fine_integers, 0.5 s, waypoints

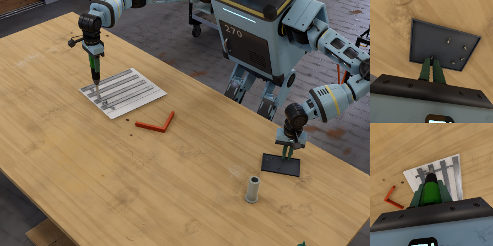R 626 -384 951, 0 0 -100, -19 -98 0, 33. L 342 434 785, -1 0 -100, 51 -86 0, 9. Base. Camera 1605 1013 2036, -58 -51 -64, -68 73 3
62624,-38449,95128,-31238,2953,-11,3269,34158,43441,78504,30295,8302,-119,920,0,0,0

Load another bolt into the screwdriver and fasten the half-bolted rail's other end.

62469,-38452,94824,-31238,2947,-14,14,34123,43408,77445,30276,8372,-114,960,-38,-3,1
